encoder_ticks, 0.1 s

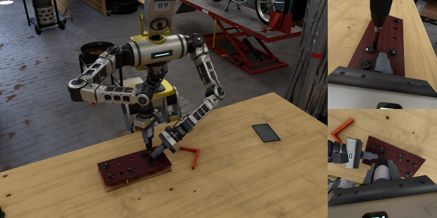R joints 81 52 -81 106 -95 90 19, 445 -215 951, 4 5 -100, 56 -83 -2, 34. L joints 45 7 -73 75 -100 38 -44, 418 -182 818, 3 -84 -55, -100 -4 0, 0. Torso joints 418. Base. Camera 1428 -606 1794, -76 36 -55, 42 91 0
2970,2639,1130,3253,968,3071,2268,34,2557,2128,1222,2904,910,2481,1543,0,418,0,0,2048

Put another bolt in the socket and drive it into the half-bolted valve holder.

2967,2639,1126,3258,965,3071,2273,0,2549,2123,1209,2883,899,2481,1540,0,425,0,0,2048
